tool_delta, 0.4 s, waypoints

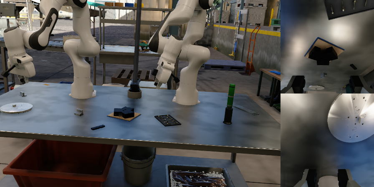R -628 363 1489, 12 98 13, -82 2 58, 29. L 109 362 1497, -34 94 -4, 10 -1 -99, 62. Camera 1309, 1 27 96, 100 -4 0

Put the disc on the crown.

R521560528500496513495 L500501500501500500496
